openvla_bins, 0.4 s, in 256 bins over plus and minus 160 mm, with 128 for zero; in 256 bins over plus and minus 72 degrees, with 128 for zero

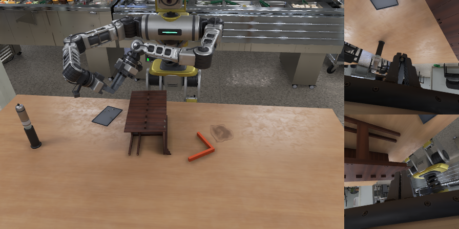R -277 -109 1247, 57 28 77, -62 -47 63, 2. L -262 -127 1248, -54 84 9, 62 47 -63, 12. Base. Camera 888, -1 -79 -61

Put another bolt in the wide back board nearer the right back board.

128 128 128 128 128 128 0 128 128 128 128 128 128 0 128 128 128
